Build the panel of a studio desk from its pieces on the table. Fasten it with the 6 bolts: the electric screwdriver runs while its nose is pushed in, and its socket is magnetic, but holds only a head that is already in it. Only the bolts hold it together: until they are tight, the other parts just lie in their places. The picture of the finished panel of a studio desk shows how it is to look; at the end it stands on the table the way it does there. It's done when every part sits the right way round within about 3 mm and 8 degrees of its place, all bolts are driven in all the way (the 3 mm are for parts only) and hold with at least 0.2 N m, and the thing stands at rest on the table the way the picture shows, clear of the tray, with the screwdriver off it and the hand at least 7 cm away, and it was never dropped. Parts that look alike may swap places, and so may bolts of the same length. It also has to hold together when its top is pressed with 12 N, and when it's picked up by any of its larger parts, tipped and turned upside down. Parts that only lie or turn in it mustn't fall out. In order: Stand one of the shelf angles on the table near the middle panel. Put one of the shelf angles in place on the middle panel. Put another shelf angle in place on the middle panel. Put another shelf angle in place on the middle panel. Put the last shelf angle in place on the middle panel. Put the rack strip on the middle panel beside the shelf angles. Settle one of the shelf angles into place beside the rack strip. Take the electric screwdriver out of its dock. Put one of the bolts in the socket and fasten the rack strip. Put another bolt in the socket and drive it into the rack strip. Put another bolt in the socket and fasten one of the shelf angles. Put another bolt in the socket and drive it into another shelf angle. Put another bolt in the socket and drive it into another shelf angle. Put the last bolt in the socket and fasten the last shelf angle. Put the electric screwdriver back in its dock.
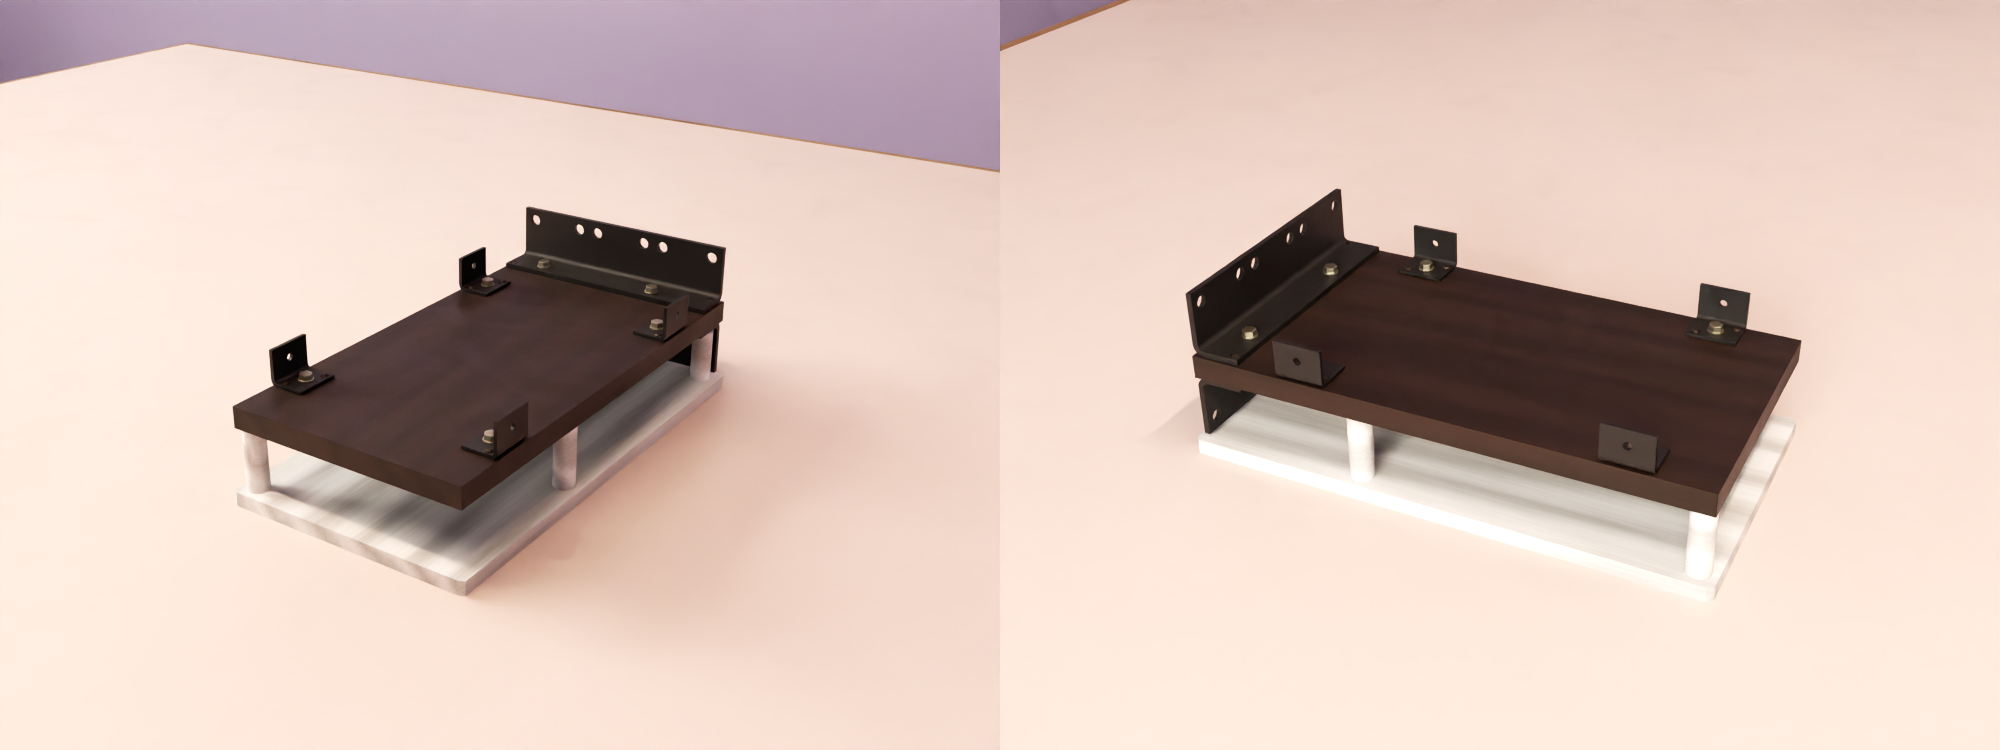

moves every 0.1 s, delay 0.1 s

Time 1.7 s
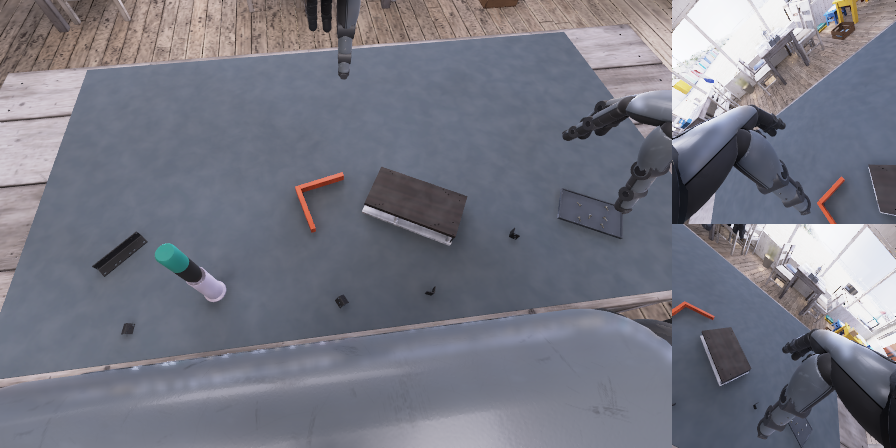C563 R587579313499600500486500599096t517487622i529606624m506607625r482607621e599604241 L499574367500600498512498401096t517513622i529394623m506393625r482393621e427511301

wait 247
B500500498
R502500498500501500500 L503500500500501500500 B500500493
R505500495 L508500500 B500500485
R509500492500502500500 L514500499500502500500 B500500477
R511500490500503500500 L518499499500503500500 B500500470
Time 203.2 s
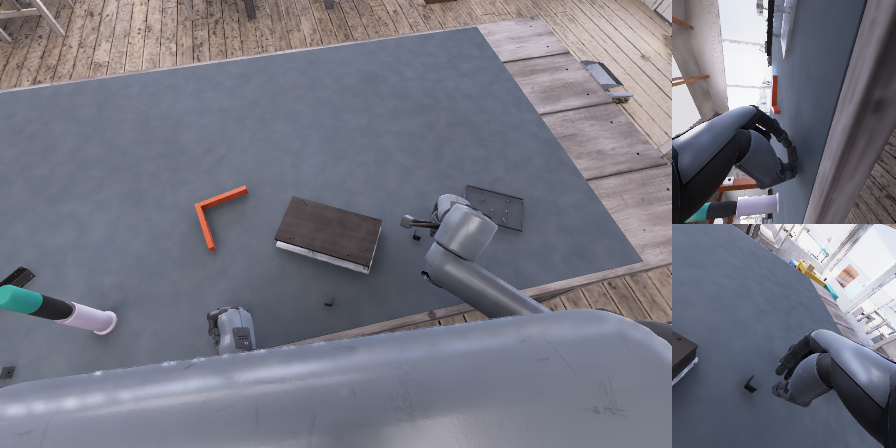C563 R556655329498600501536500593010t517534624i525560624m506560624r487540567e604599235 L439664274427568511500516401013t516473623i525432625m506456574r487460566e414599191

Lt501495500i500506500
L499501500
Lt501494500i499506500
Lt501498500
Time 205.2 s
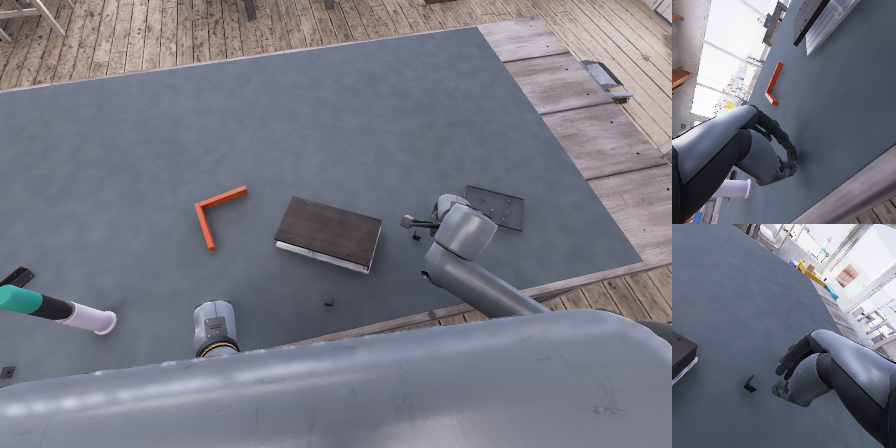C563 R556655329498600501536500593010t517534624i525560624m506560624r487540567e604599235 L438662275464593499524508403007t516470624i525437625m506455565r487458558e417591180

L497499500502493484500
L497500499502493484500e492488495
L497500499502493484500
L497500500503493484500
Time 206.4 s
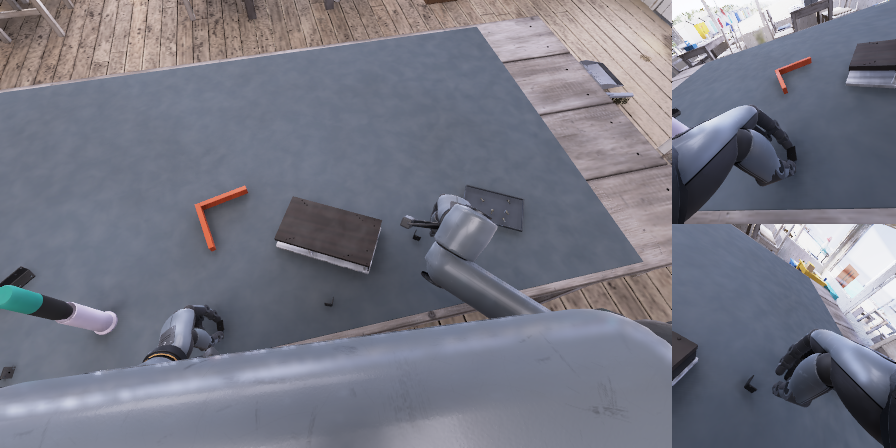C563 R556655329498600501536500593010t517534624i525560624m506560624r487540567e604599235 L436664274534593514553493416007t516470624i525437625m506455565r487458558e417578170

L497504498506494486500
L497506497505495488500
L497506497504496492500
L498504499502498496500t501494498
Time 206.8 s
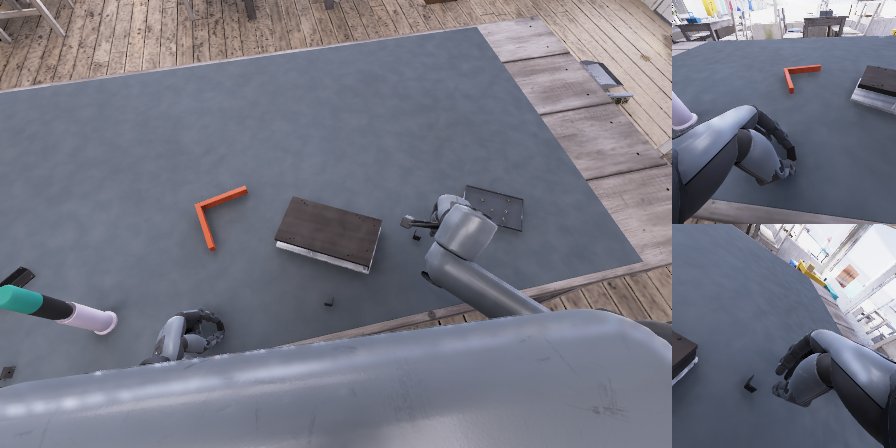C563 R556655329498600501536500593010t517534624i525560624m506560624r487540567e604599235 L435666273550583525558488420005t516469624i525439625m506455565r487458558e422578168

hold
hold
hold
Lt500495499i500505499
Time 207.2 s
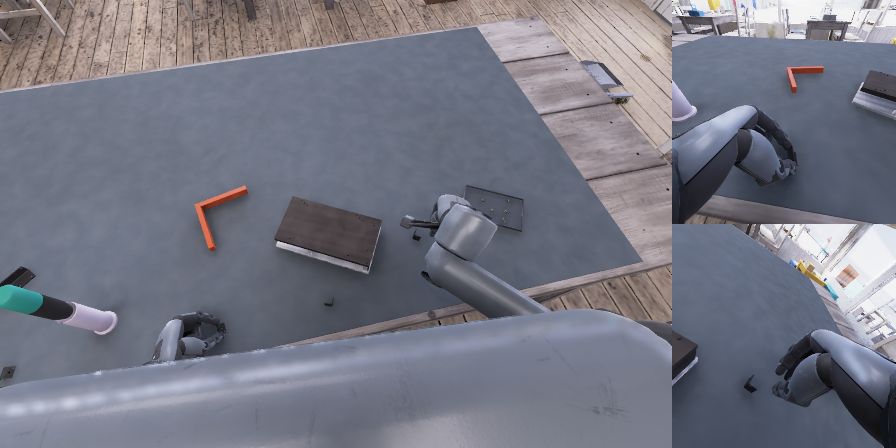C563 R556655329498600501536500593010t517534624i525560624m506560624r487540567e604599235 L435667273552581526559488420005t517469623i525439624m506455565r487458558e422578168

Lt500498500i500502500
Lt500501500i500499500
hold
Lt500502500i500498500
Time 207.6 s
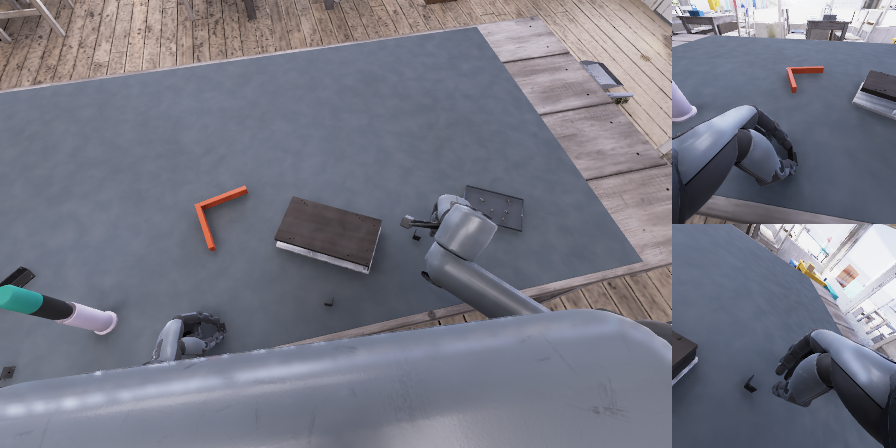C563 R556655329498600501536500593010t517534624i525560624m506560624r487540567e604599235 L435667273552581526559488420006t517469623i525438625m506455565r487458558e422578168

Lt500503500i500498500
Lt500506500i501495500m500500501
Lt500511500i501492500m500501505r500501504
Lt500512500m500501507r500501505
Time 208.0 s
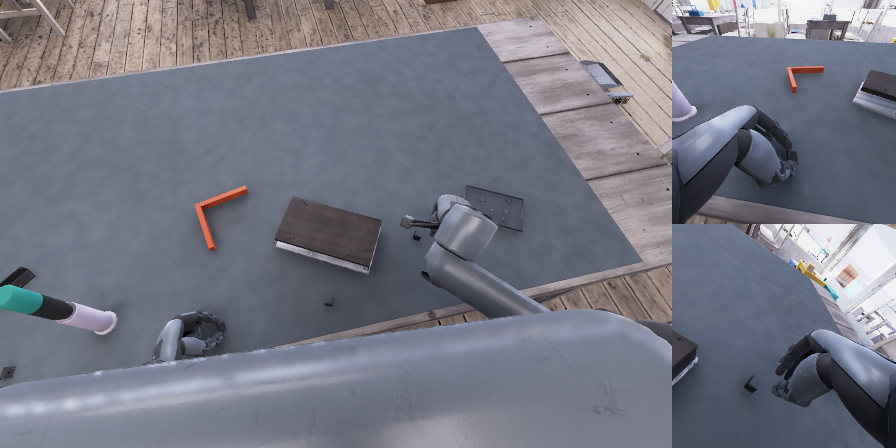C563 R556655329498600501536500593010t517534624i525560624m506560624r487540567e604599235 L435667273552582526559488420011t517473623i525434625m506455566r487458558e422578168

Lt500507500i501495500m500501507r500501506
Lt499501500i500496500m500500505r500501505
hold
Lt500498500r500500502
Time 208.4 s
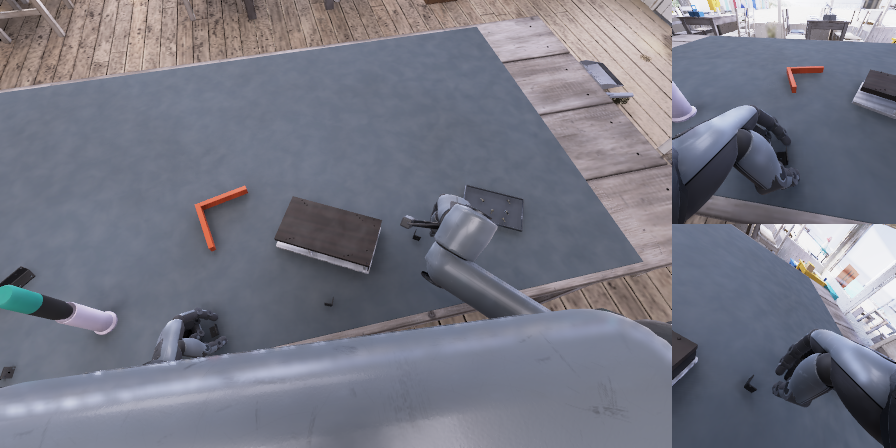C563 R556655329498600501536500593010t517534624i525560624m506560624r487540567e604599235 L435667273552582526559488420022t517481623i526428625m506457574r487460565e422578168

hold
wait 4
L501496500
L501487500i500499501
L501480500i500501500
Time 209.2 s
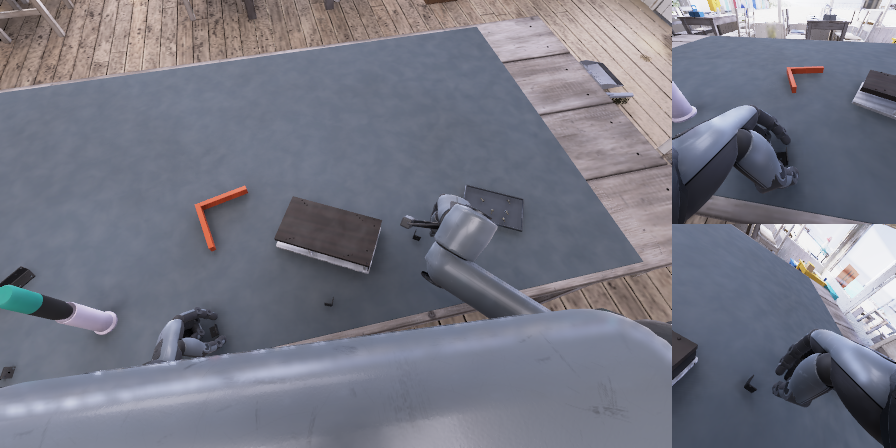C563 R556655329498600501536500593010t517534624i525560624m506560624r487540567e604599235 L435666273552582526559488420021t517479623i526427625m506456574r487460567e422578168

L500479500
L500483500e491488498
L500491500
hold
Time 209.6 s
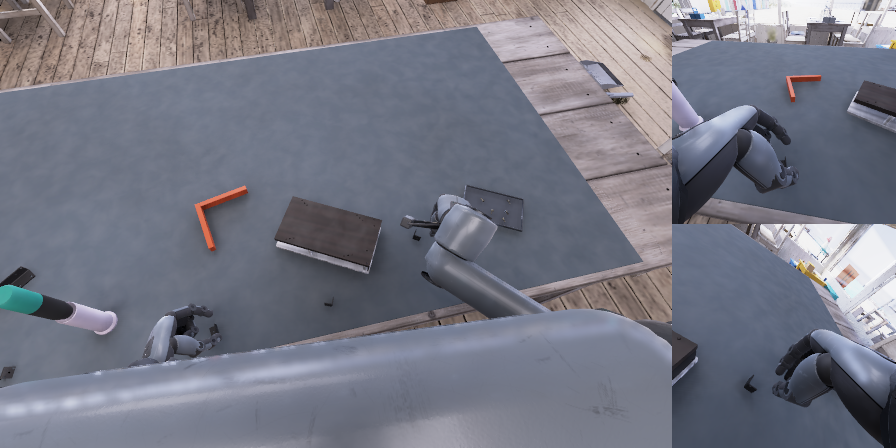C563 R556655329498600501536500593010t517534624i525560624m506560624r487540567e604599235 L435657273552582526559488420021t517479623i526428625m506456574r487460567e418571166

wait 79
Lt500501501i500499501m500500501
Lt500507502i501491502m500499510
Lt500518502i502481502m500488531
Lt500527499i503472499m500460546
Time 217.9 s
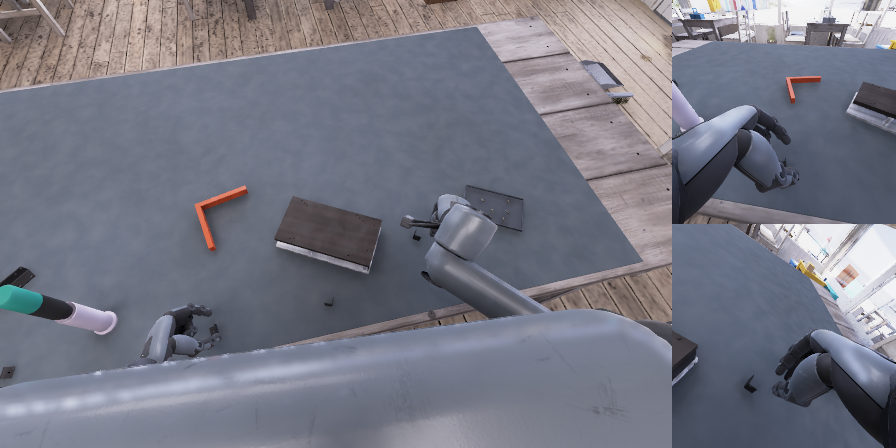C563 R556655329498600501536500593010t517534624i525560624m506560624r487540567e604599235 L435657273552582526559488420028t517484625i526422626m506456581r487460567e418571166

Lt500526497m500447538
Li501486496m500454517
Lm500471502
Lm500486499
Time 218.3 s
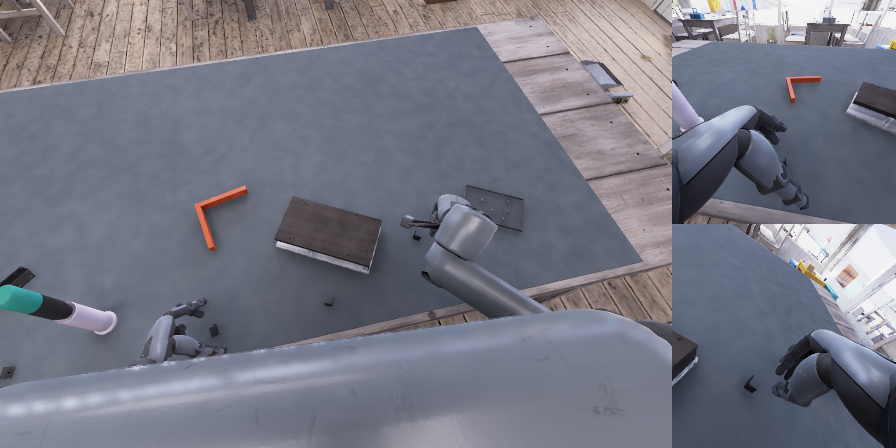C563 R556655329498600501536500593010t517534624i525560624m506560624r487540567e604599235 L435657273552582526559488420094t517512622i529398625m506403625r487460567e418571166

hold
Lm500498500
hold
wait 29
L500499501500505502500t500488502i500503500m500506500
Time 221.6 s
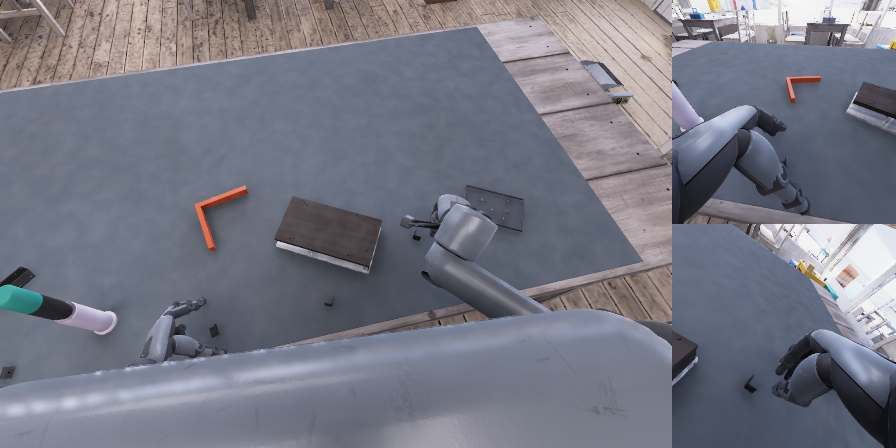C563 R556655329498600501536500593010t517534624i525560624m506560624r487540567e604599235 L435657273552582526559488420096t517513622i529398625m506393624r487460567e418571166

L500496504500515506500t500483502i499509500m500512500
L499494506500523510500t500484501i499509499m500512500
L499494507500526512500t500489500m500512500
L500494507500528511500t500489500i499506499m500512500
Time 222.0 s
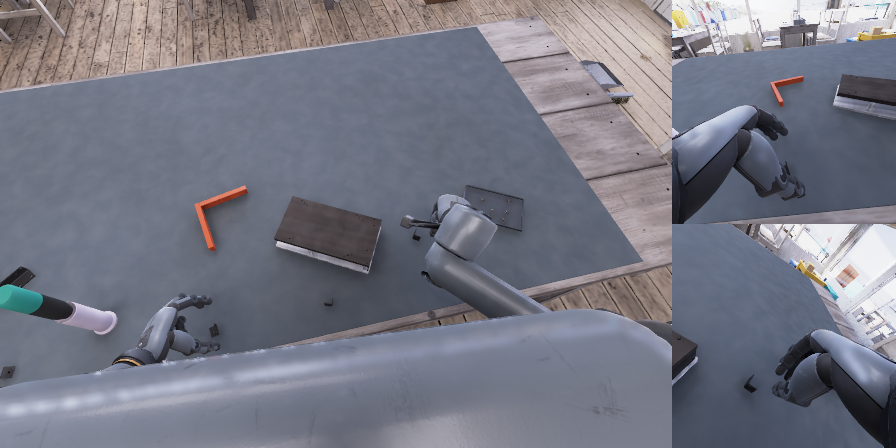C563 R556655329498600501536500593010t517534624i525560624m506560624r487540567e604599235 L435655275546588511534495406071t517495624i528409625m506407624r487460567e400566175

L501494506501529511500t500486500i499510500m500512500
L500495505501528511500t500486500i499513500m500512500
L500496505501528510500t500490500i499512500m500512500
L500497505502529510500t500492500i499512500m500512500
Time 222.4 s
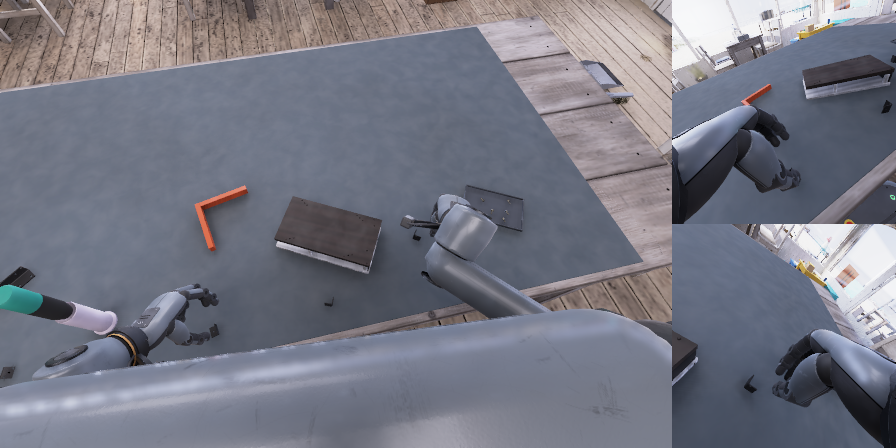C563 R556655329498600501536500593010t517534624i525560624m506560624r487540567e604599235 L434653277532595496491498400041t517480624i526422625m506422624r487460567e381556195

L500498505503529509500t500491500i499512500m500512500
L501498505503529508500t500491500i499512500m500512500
L501499505504530508500t500498500i500504500m500503500
L500500504504528507500t500496498i500503499m500502499r500500499
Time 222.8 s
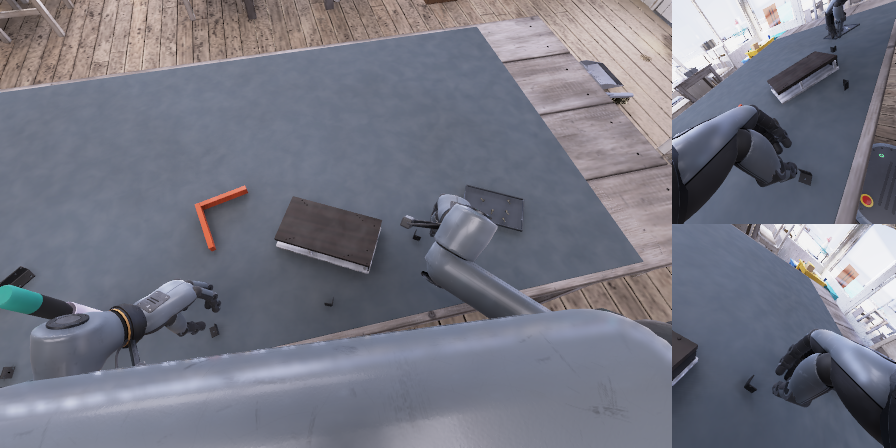C563 R556655329498600501536500593010t517534624i525560624m506560624r487540567e604599235 L434652280515598490449499414019t517471624i525435625m506435625r487460567e373547214

L500500503504525506500t501493498i500504499m500503499r500500497
L501500503504523505500
L501500503504525504500r500500497e497494527
L500501504505527504500r500500497
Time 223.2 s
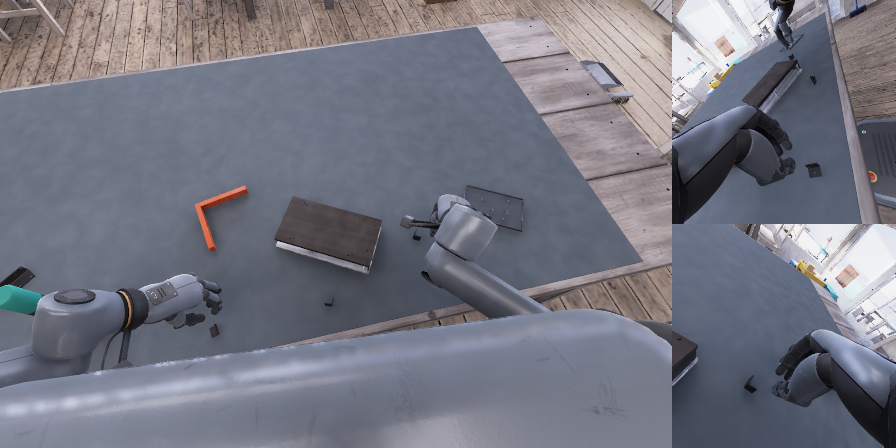C563 R556656329498600501536500593010t517534624i525560624m506560624r487540567e604599235 L434653283503600494421499439010t518465622i525439624m506438624r487460563e371543227

L499506502504523504500m500501500r500500497
L500509501502517502500t500499500i500501500m500501500r500500497
L500507500501509501500m500501500r500499497
L501502500i500501500m500501500
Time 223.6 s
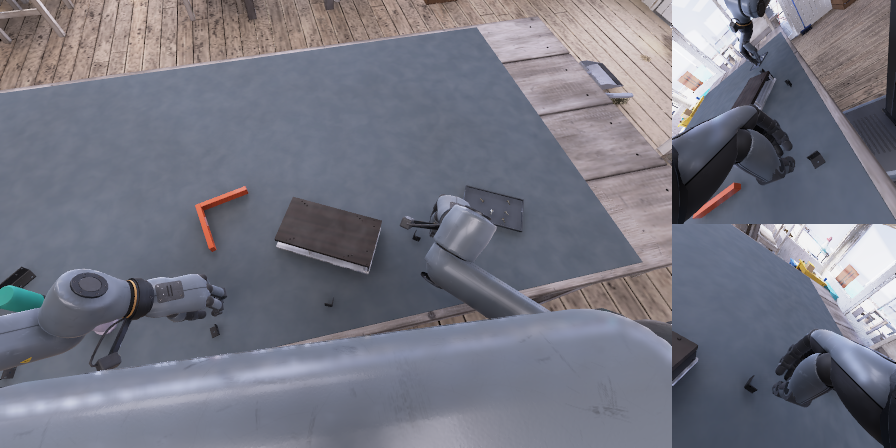C563 R556656329498600501536500593010t517534624i525560624m506560624r487540567e604599235 L434656283498600498408498462008t518464622i525440624m506439624r487459560e371546232

Lt500499500i500501500m500501500
Lm500501500r500499499
Lt500499500i500501500m500501500
Lt499499500i500501500m500501500
Li500501500m500501500
Lt500499500i500501500m500501500
Lt500499500i500501500m500501500
Lt500504502i500498501m500499501r500502508
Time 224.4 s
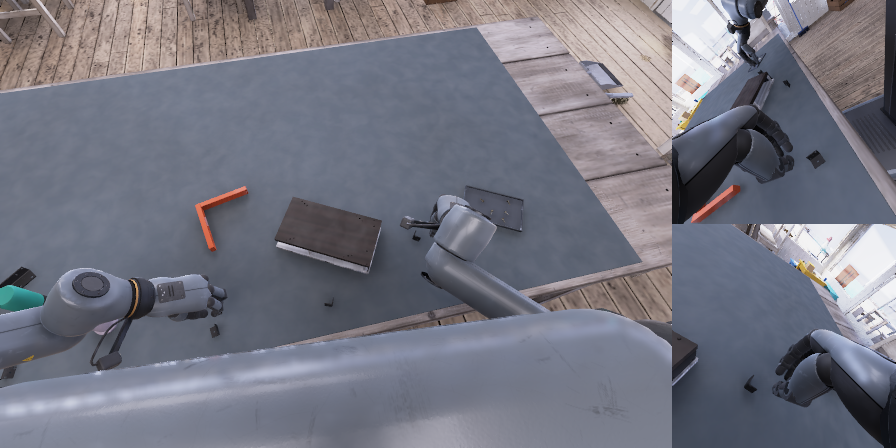C563 R556656329498600501536500593010t517534624i525560624m506560624r487540567e604599235 L434656284498600498408498462004t517462622i525442624m506441624r487458558e371546232

hold
hold
Lr500500503
hold
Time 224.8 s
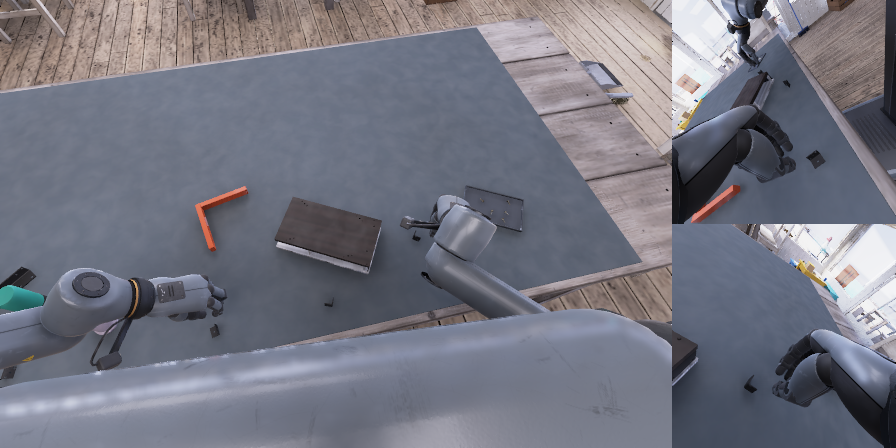C563 R556656329498600501536500593010t517534624i525560624m506560624r487540567e604599235 L434656283498600498408498462010t517466624i525440625m506440624r487460567e371546232

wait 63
L499501499t500502500i500498500m500498500
L492503492t500508500i501493500m500492500
L483506484500498499500t500513500i501488500m500487500
L479509480501497499500t500517500i502484500m500484500
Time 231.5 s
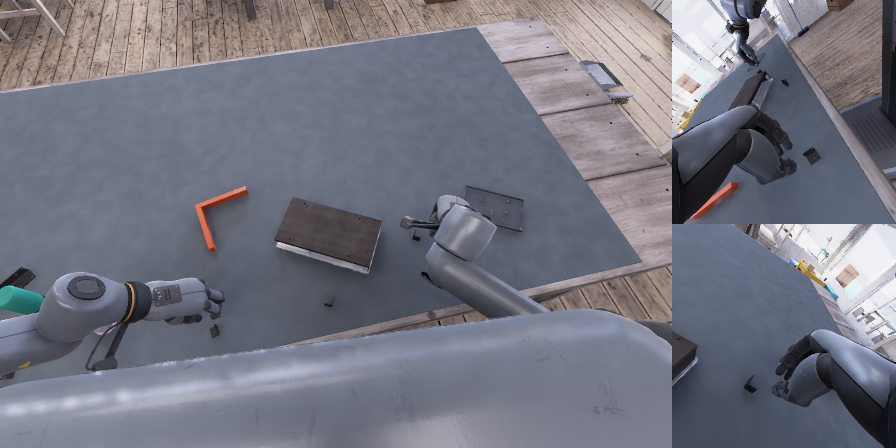C563 R556656329498600501536500593010t517534624i525560624m506560624r487540567e604599235 L430657280499600498408498461023t517473624i525433625m506433624r487460567e371545228

L479510479501497500500t500518500i502483500m500483500
L483512484t500515499i501485500m500485500
L489514490
L496512497
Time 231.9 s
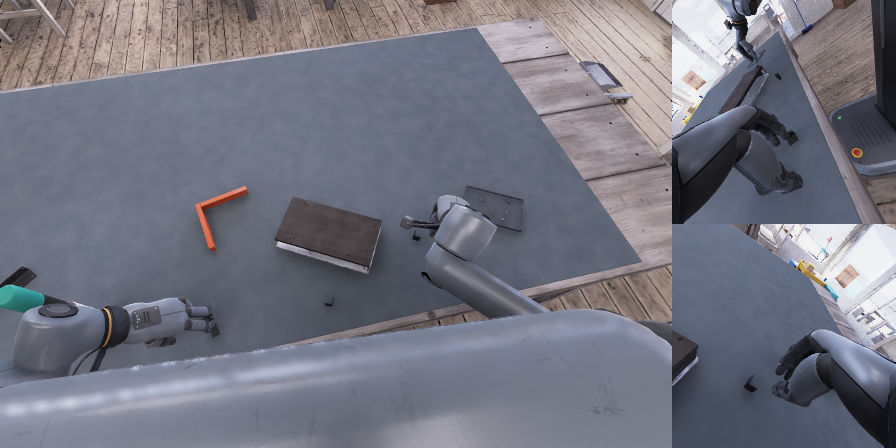C563 R556656329498600501536500593010t517534624i525560624m506560624r487540567e604599235 L423662273499600499409499458061t517491623i527414625m506414625r487460567e372546221

L502508502t500502500m500499500
L506504503
L508501503
L509500503
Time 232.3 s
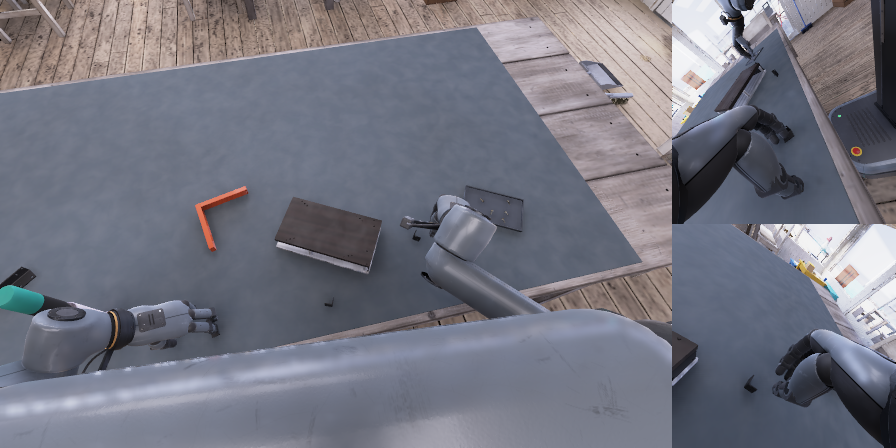C563 R556656329498600501536500593010t517534624i525560624m506560624r487540567e604599235 L425665274499600499409499458064t517494623i527413625m506413625r487460567e372549222

L508501504
L508501504
L507499503500499500500
L507493504
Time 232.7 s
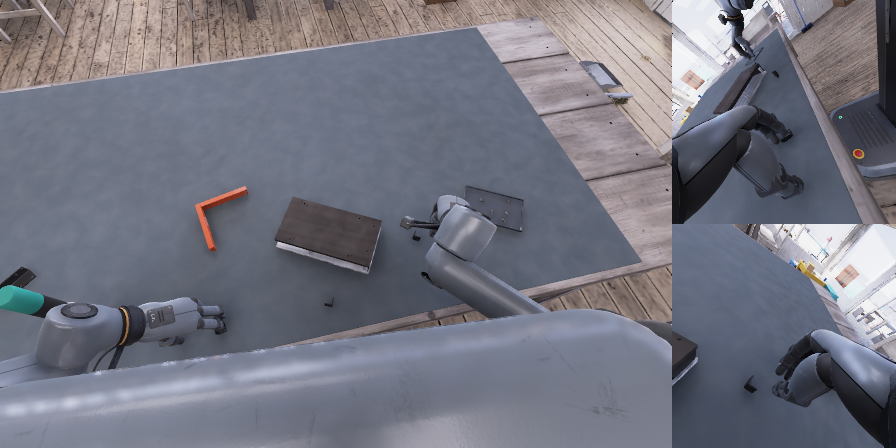C563 R556656329498600501536500593010t517534624i525560624m506560624r487540567e604599235 L428665276499600499409499458064t517494623i527413625m506413625r487460567e372551224

L506487505t500496500i500502500m500503500
L510485512t500491500i499508500m500508500
L514487517t500487500i499511500m500512500
L515488519t500488500i499511500m500512500
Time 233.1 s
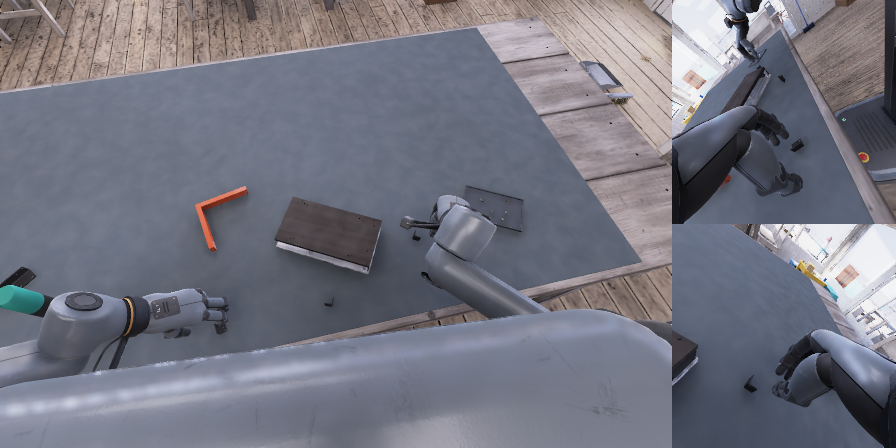C563 R556656329498600501536500593010t517534624i525560624m506560624r487540567e604599235 L433659281499600499409499458049t517486624i527420625m506420625r487460567e371548229

L513490516t500490500i499512500m500512500
L508494509t500491500i499513500m500512500
Lt500491500i499513500m500512500
Lt500490500i499507500m500505500
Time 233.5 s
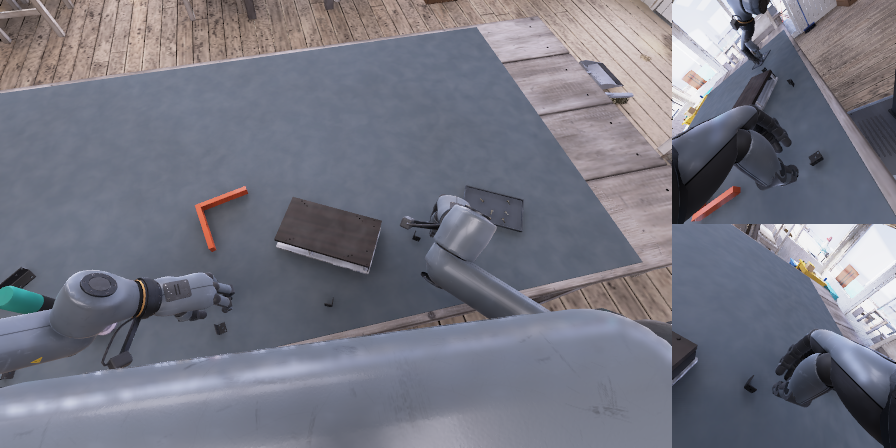C563 R556656329498600501536500593010t517534624i525560624m506560624r487540567e604599235 L436656285499600499409498458022t517474624i525436625m506436625r487460567e371547234

Lt500500499
Lt500497499i500504499m500503499r500500499
Lt500496499i500505499m500506499r500500497
Lm500505499
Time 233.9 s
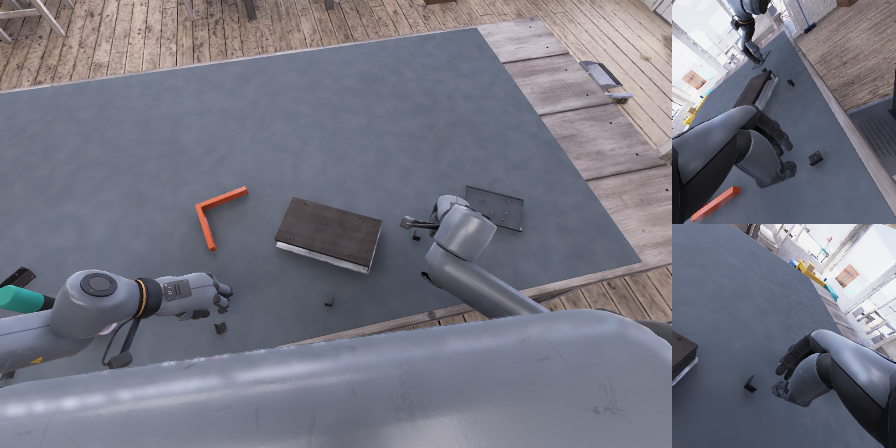C563 R556656329498600501536500593010t517534624i525560624m506560624r487540567e604599235 L436656285499600499409499458012t517469623i525441624m506440624r487460566e371547234

Li500502499r500500497
Lt500497499r500500497
Lr500500497
Lr500500497
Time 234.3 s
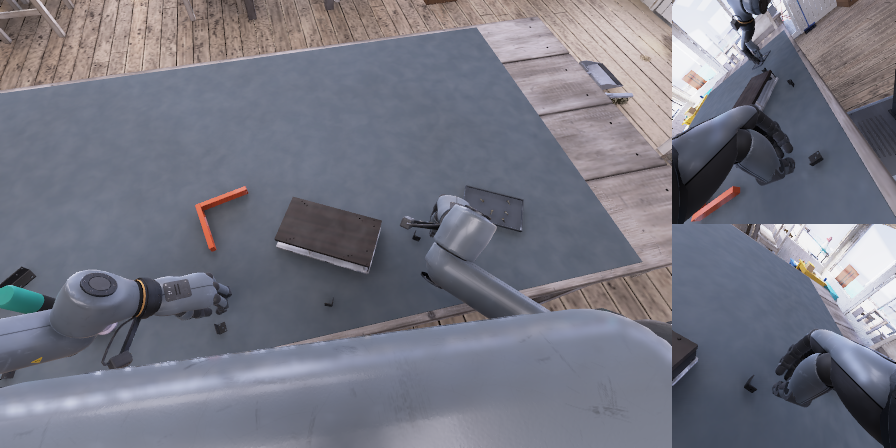C563 R556656329498600501536500593010t517534624i525560624m506560624r487540567e604599235 L436656285499600499409499458005t517464622i524443623m506442624r487460562e371547234

Lr500500497
Lr500499498
hold
Lr500499499
Lr500499499
hold
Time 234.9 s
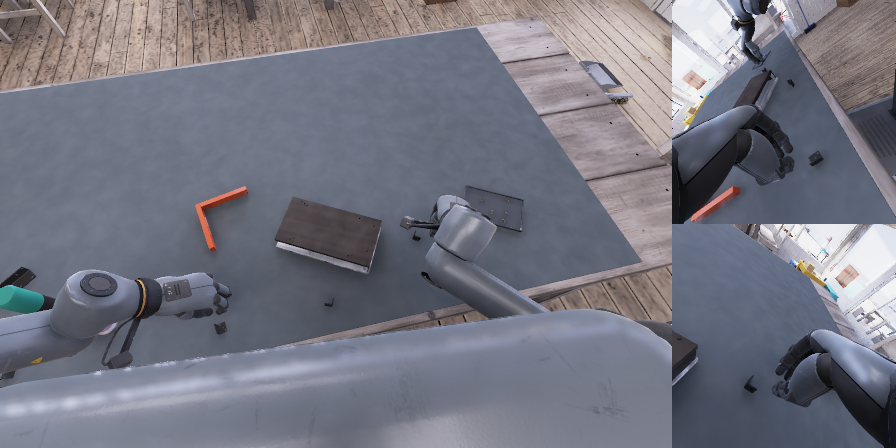C563 R556656329498600501536500593010t517534624i525560624m506560624r487540567e604599235 L436656285499600499409499458004t517464622i524443623m506442624r487458558e371547234

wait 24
L500501496
L500503485
L500507478500501500500
L500510480
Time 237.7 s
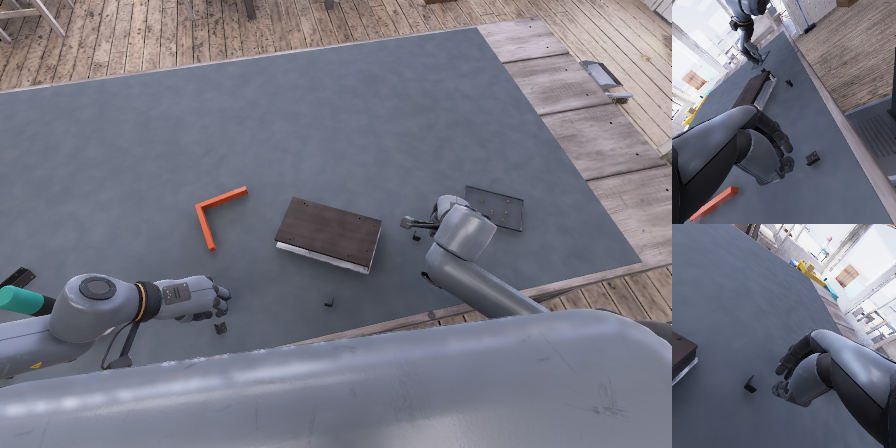C563 R556656329498600501536500593010t517534624i525560624m506560624r487540567e604599235 L436657280499600499409499458004t517464622i524443623m506442624r487458558e371547230

L500509487
L500505494
hold
hold
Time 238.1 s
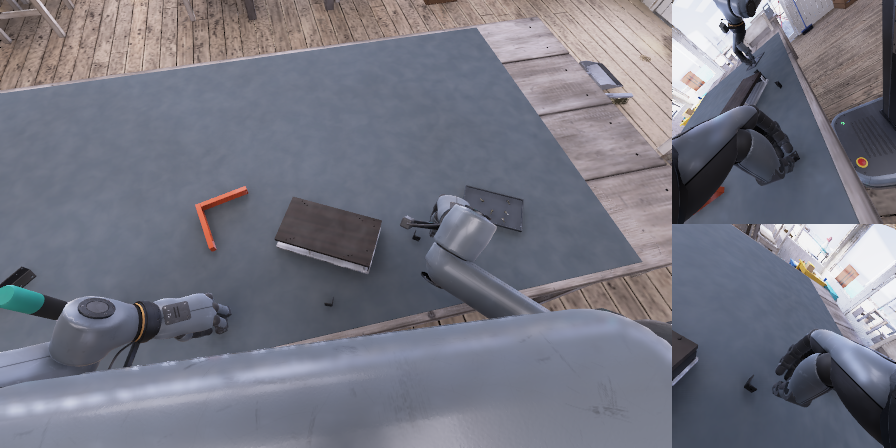C563 R556656329498600501536500593010t517534624i525560624m506560624r487540567e604599235 L436660276499600499409499458004t517464622i524443623m506442624r487458558e371549228

hold
L500500500
L500502500
L501503501
L501504500
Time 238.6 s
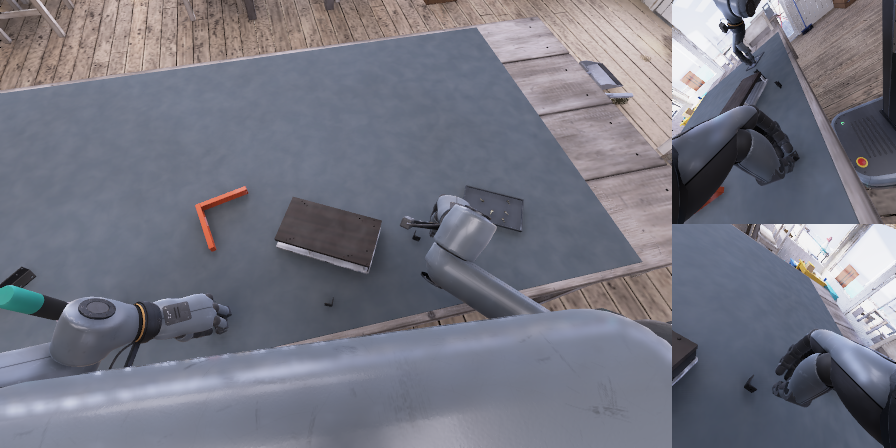C563 R556656329498600501536500593010t517534624i525560624m506560624r487540567e604599235 L436661276499600499409499458004t517464622i524443623m506442624r487458558e371550228

L500505500
L499505500
L500504500
L500504500
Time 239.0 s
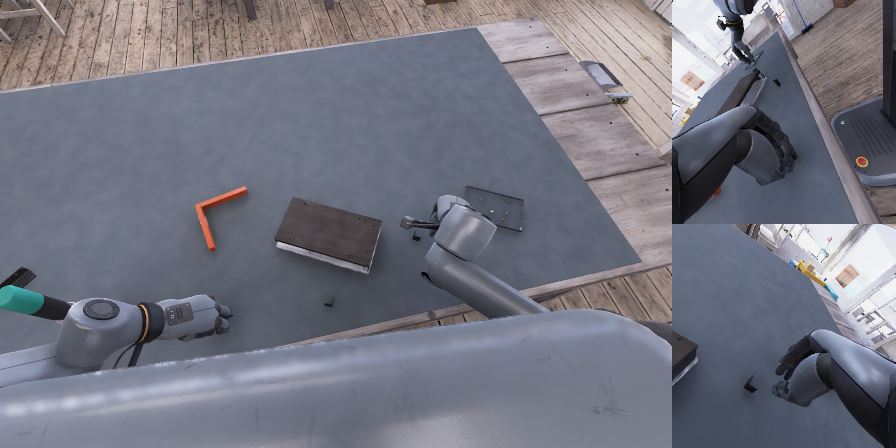C563 R556656329498600501536500593010t517534624i525560624m506560624r487540567e604599235 L436663276499600499409499458004t517464622i524443623m506442624r487458558e371552228

L500504500
L500503500
L500503500
L500503500
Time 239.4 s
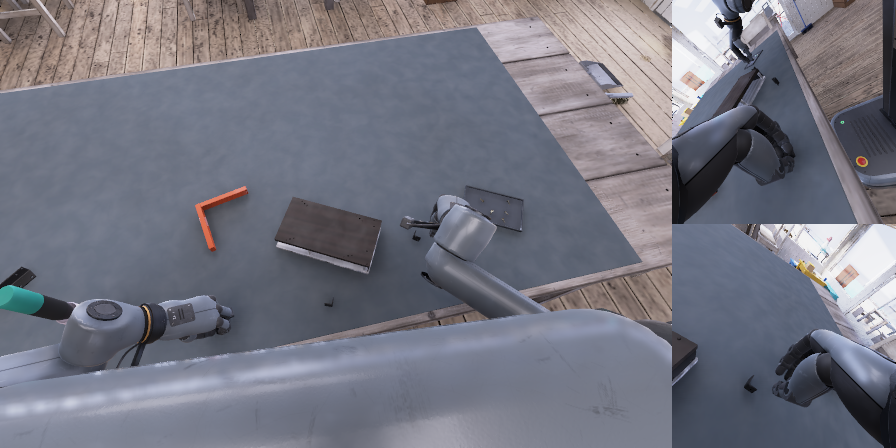C563 R556656329498600501536500593010t517534624i525560624m506560624r487540567e604599235 L436665276499600499409499458004t517464622i524443623m506442624r487458558e372553228

L500502500
L499502500
L500502500
hold
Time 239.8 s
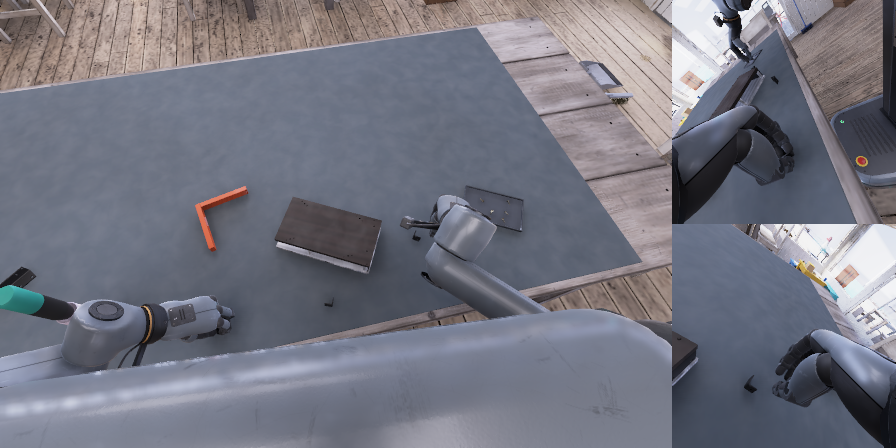C563 R556656329498600501536500593010t517534624i525560624m506560624r487540567e604599235 L436666276499600499409499458004t517464622i524444623m506443624r487458558e372554228

L500502499
hold
L500500500
hold
